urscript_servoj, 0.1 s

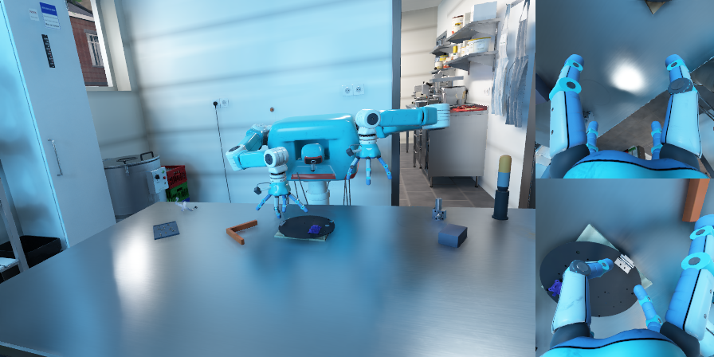R joints 81 18 -57 65 -107 99 60, 536 -44 66, -3 0 -100, -100 3 3, 45, tips 0 -30 123, 96 0 108, 0 28 123, -96 0 109. L joints 84 73 -63 116 -79 94 -27, 418 269 170, 0 0 -100, 0 -100 0, 126, tips 0 73 123, 73 0 123, 0 -73 123, -73 0 123. Torso joints 337. Base. Camera 1599 291 483, -91 -32 -24, -31 95 -9
servoj([1.4104, 0.3228, -0.9900, 1.1291, -1.8638, 1.7240, 1.0415]) # right
rq_move(164) # right
set_thumb([0.000, -0.030, 0.123]) # right
set_index([0.096, 0.000, 0.108]) # right
set_middle([0.000, 0.028, 0.123]) # right
set_ring([-0.096, 0.000, 0.109]) # right
servoj([1.4661, 1.2688, -1.1059, 2.0254, -1.3787, 1.6379, -0.4796]) # left
rq_move(0) # left
set_thumb([0.000, 0.073, 0.123]) # left
set_index([0.073, 0.000, 0.123]) # left
set_middle([0.000, -0.073, 0.123]) # left
set_ring([-0.073, 0.000, 0.123]) # left
set_torso([0.337])
set_base([0.000, 0.000, 0.0000])

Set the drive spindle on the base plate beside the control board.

servoj([1.4369, 0.3334, -0.9761, 1.1386, -1.8434, 1.7532, 1.0494]) # right
rq_move(163) # right
set_thumb([0.000, -0.029, 0.123]) # right
set_index([0.097, 0.000, 0.108]) # right
set_middle([0.000, 0.029, 0.123]) # right
set_ring([-0.096, 0.000, 0.108]) # right
servoj([1.4662, 1.2674, -1.1067, 2.0240, -1.3784, 1.6391, -0.4798]) # left
set_base([0.000, 0.000, 0.0001])
